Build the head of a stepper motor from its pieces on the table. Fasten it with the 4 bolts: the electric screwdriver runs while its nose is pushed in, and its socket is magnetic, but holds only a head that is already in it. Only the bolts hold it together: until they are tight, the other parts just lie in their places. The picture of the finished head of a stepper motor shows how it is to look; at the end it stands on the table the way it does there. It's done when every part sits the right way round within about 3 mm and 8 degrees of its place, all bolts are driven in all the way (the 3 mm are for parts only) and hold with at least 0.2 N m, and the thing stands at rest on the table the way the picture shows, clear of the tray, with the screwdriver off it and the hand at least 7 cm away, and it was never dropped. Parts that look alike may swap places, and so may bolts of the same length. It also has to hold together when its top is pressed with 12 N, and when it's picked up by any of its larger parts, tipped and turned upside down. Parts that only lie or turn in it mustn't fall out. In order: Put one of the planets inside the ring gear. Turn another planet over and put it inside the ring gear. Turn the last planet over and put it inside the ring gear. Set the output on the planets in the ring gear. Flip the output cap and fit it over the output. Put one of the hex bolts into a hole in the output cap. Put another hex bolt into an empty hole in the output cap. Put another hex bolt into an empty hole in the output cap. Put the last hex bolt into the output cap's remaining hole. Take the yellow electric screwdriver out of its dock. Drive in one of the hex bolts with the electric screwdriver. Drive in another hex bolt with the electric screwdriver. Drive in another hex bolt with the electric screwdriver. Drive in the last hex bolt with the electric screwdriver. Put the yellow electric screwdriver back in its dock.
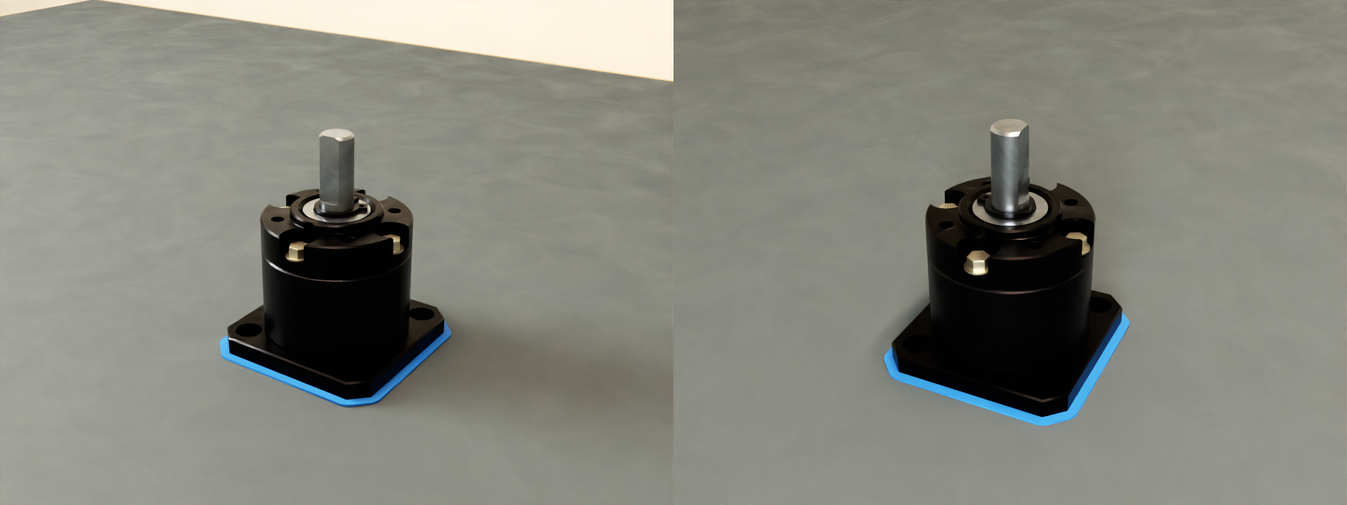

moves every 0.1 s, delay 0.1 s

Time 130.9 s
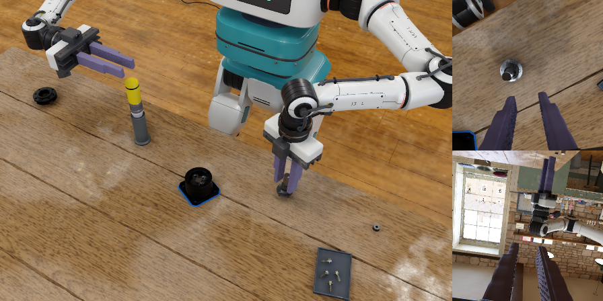C548 R447656452588501452548501588026e400657558 L540716416500600500572500430032e611649431

L550505486500453500500
L548506486500454499500
L548506486501454499500
L550505487500453500500
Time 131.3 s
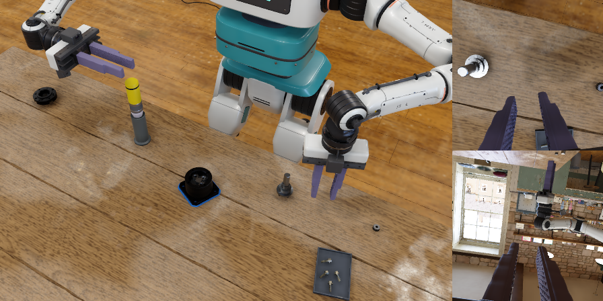C548 R447656452588501452548501588026e400657558 L561718410500600500600500494032e628648441

L551507487500453500500
L550511486500453499500
L548514486500453499500
L547515487500454500500
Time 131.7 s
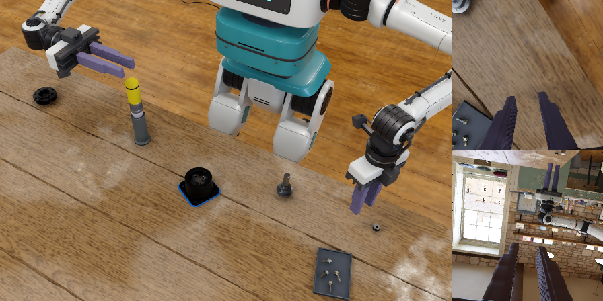C548 R447656452588501452548501588026e400657558 L584722404500600500578500562032e640646452

L543516489500458500500
L536516491500463499500
L526514494500472499500
L517510496499481500500
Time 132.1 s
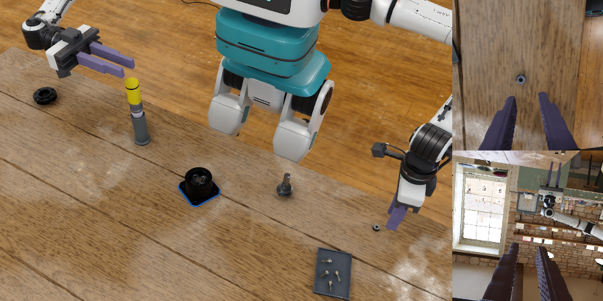C548 R447656452588501452548501588026e400657558 L601729400500600501529499596032e645644458

L510506498499490500500
hold
hold
hold
L500500500500500500500
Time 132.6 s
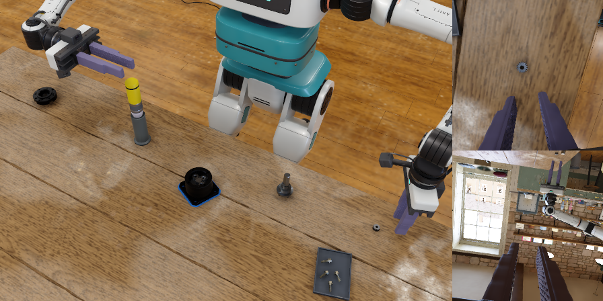C548 R447656452588501452548501588026e400657558 L605731399500600500516500599032e646644459

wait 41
L499500500
L495500500500502500500
L491501500500505500500
L488504501500507500500
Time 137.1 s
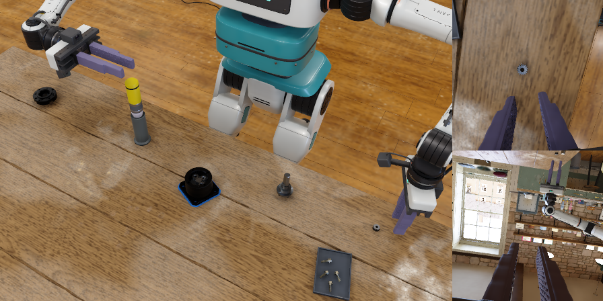C548 R447656452588501452548501588026e400657558 L604731399500600500518500598032e646644459

L486505502500507500500
L487505502500507500500
L490504502500506500500
L495503501
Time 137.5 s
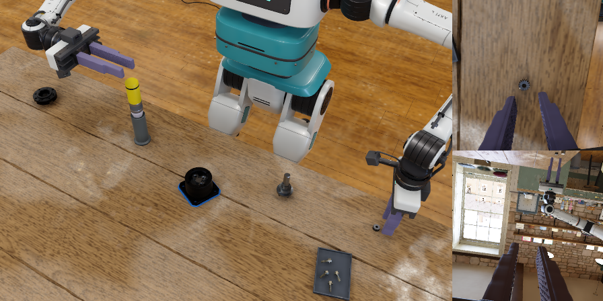C548 R447656452588501452548501588026e400657558 L598733400500600500529500596032e644646457

hold
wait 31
L500500500500500500490
L500501500
L500502499
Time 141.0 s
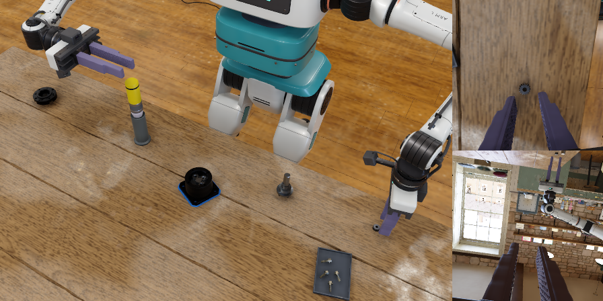C548 R447656452588501452548501588026e400657558 L597734400500600500530500595032e643646456

L500505499
L500507500
L500506500
L500504500
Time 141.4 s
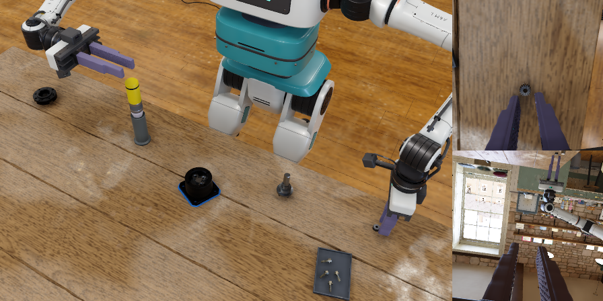C548 R447656452588501452548501588026e400657558 L597736400500600500530500595022e643647456

L500503500
hold
hold
hold
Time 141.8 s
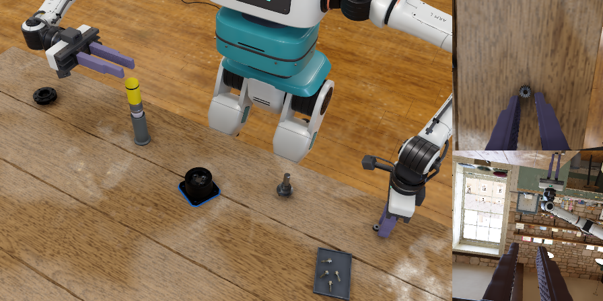C548 R447656452588501452548501588026e400657558 L597737400500600500530500595022e643647455

hold
hold
hold
L499500500
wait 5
L500500501500500500497
L500500501500500500496
L500500500500500500508
L500500500500500500497
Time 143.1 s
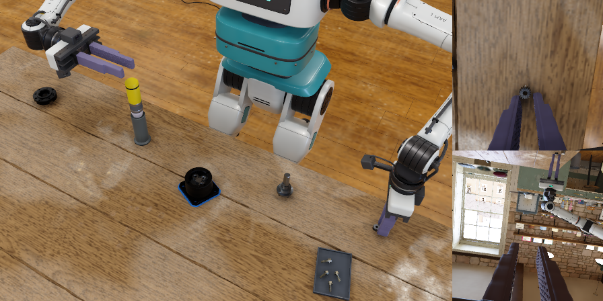C548 R447656452588501452548501588026e400657558 L597737400500600500530500595018e643647455

hold
hold
L501500500500500500508
L501501500500500500497
hold
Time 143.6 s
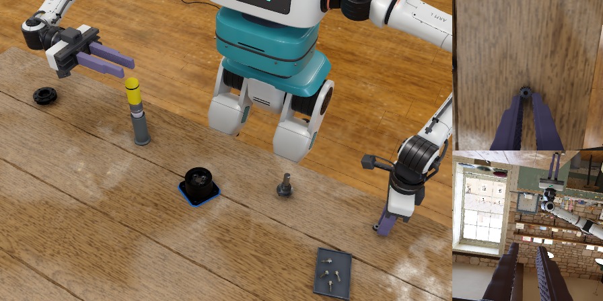C548 R447656452588501452548501588026e400657558 L597737400500600500530500595015e643647455

hold
L500500500500500500508
L500500500500500500497
hold
hold
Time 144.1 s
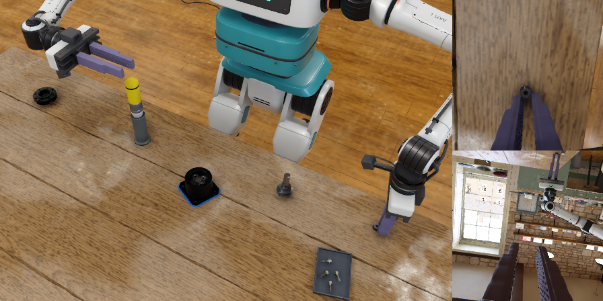C548 R447656452588501452548501588026e400657558 L597737400500600500530500595014e643647456

L499500500500500500496
L499500500500500500508
hold
hold
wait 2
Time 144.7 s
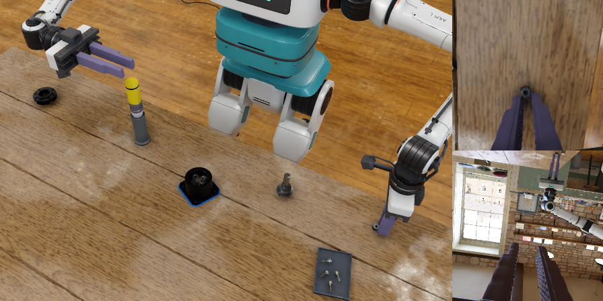C548 R447656452588501452548501588026e400657558 L597737400500600500530500595013e643647455

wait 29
R503501500500501500506 L500499500500500500504
R509502500 L501497499
R517503500500503500500 L499493500500500501500
R526504501500505500500 L494489503502501502500
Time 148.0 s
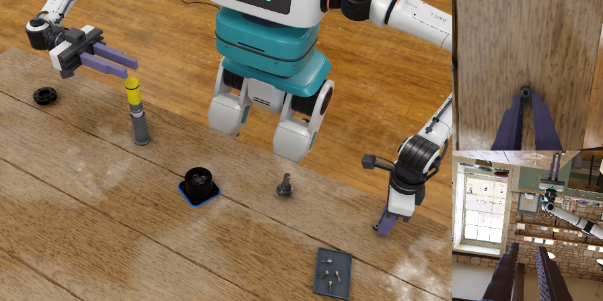C548 R450657452587501451549501587026e400657559 L597736400500600500530500595013e643647456

R536505502500507500500 L487485507503503505500
R545505501500508500500 L479480511504504510504
R550506500500509500500 L471475515505505514500
R550507499500509500500 L462472518504506518500
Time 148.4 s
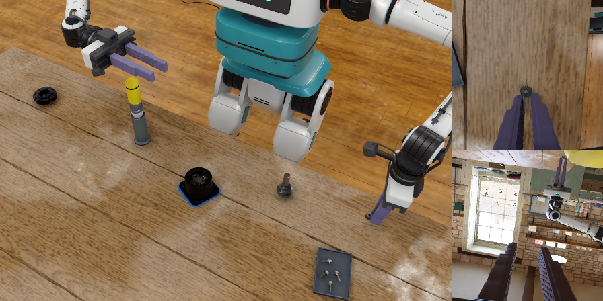C548 R467659453581501442558501581032e400658565 L590729403489599505534499594011e644645457

R548510500500509500500 L457471520502507521500
R548514501500509500500 L455470520500506522500
R545517502500509500500 L454470520498506523500e510496515
R538517501500508500500 L455470521496505523500
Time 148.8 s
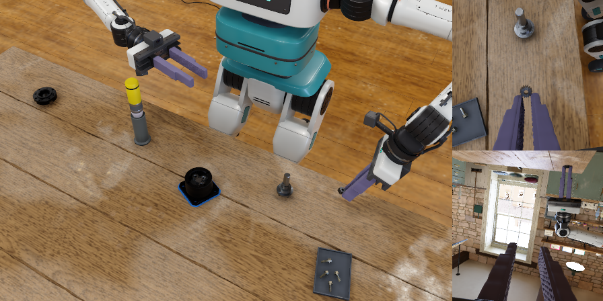C548 R489664453572501431569501572032e401663564 L571715412460591508542510590011e647643461

R529515501500506500500 L455469521495505523500
R519512501500504500500 L454467521495505523500
R511509500 L454468520497505522500
R504505499 L454469520499506522500
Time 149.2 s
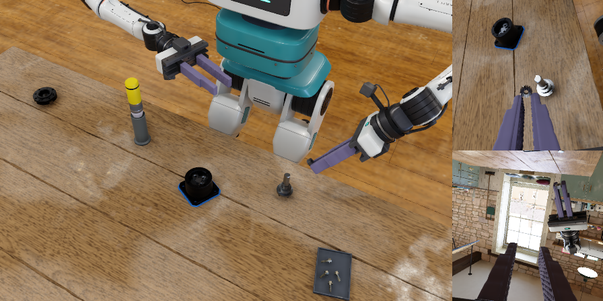C548 R500670454566501425575501566032e403670558 L551701421433574506542531585011e651640467

L456470520502507522500
L458470522506508521500
L459470524510510519500
L460469524515513518500e479511470
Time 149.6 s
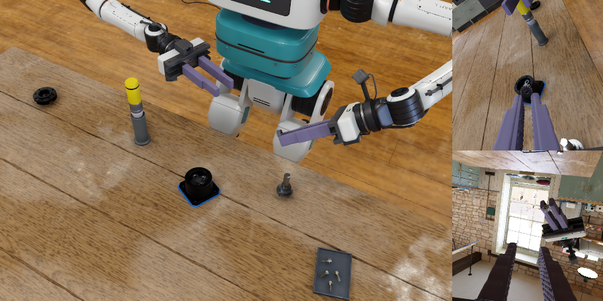C548 R501671454566501425575501566032e404671557 L531688430415549517540540583011e649642464

R500500500 L462468524519516515500
L466469524522518510500e465514461
L470471524523519506500e460522462
Re499503499 L472472522523520503500
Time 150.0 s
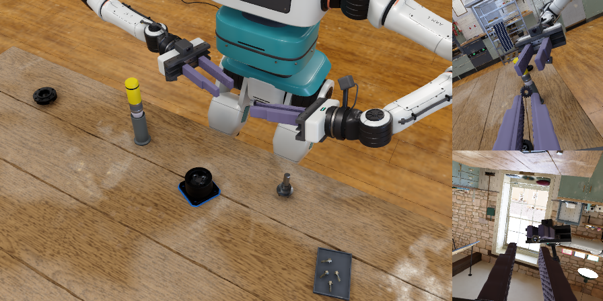C548 R501671454566501425575501566032e405671557 L515674440416522549554524581011e637648449

L476476519523520501500e451538473
L483483514518516500500
L490492508512510499500e473521491
L495496504505505500500
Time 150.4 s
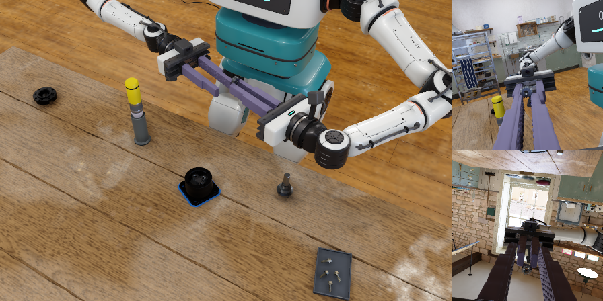C548 R501671454566501425575501566032e404672557 L506665448432502574574503568011e618661437

hold
hold
hold
hold
hold
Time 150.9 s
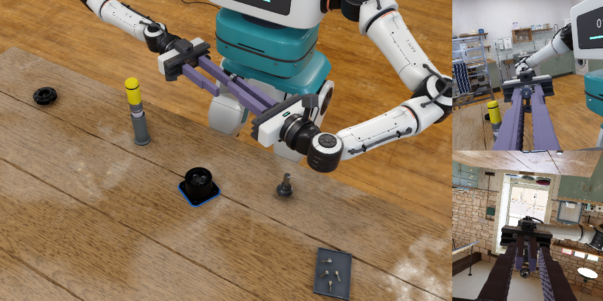C548 R501671454567501425575501567032e404672557 L505665448434500575575501566011e614664436

hold
hold
hold
hold
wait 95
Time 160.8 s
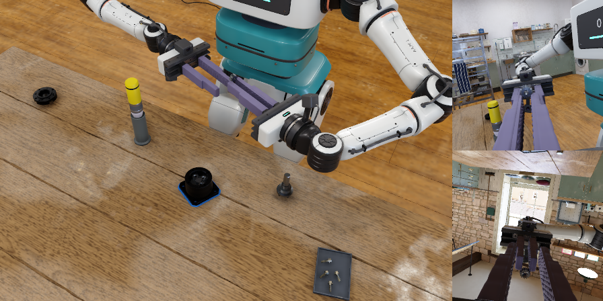C548 R501671454567501425575501567032e404672557 L505665448434500575575501566011e614664436

hold
hold
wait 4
R500498500
R501496500501501499500
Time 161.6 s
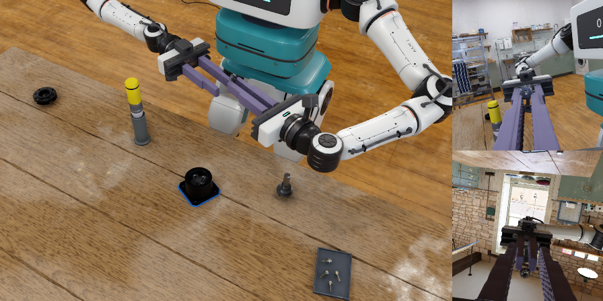C548 R501671454567501425575501567032e404672557 L505665448434500575575501566011e614664436

R502492499
R502489499502500498500
R501486498503500497500
R500483497503500497500
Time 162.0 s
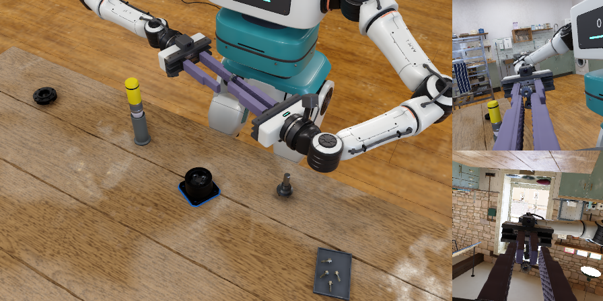C548 R501667453566501425575498566032e403669555 L505665448434500575575501566011e614664436

R502482497502500497500
R502483498502500497500
R502485499502500497500
R501488499502500498500
